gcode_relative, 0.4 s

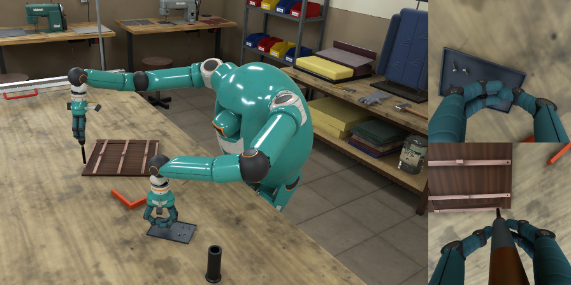R 621 -335 168, 7 3 -100, 47 88 6, 20, tips 0 -19 144, 12 18 145, -12 19 146. L 515 171 24, 0 0 -100, 85 -53 0, 0, tips 0 5 129, 12 -4 130, -12 -3 130. Base. Camera 950 1110 890, -49 -73 -47, -84 54 5

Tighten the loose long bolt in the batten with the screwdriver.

T1 G91 G1 X0.2 Y-0.5 Z-5.5 A0.0 B0.0 C0.0 S5.1
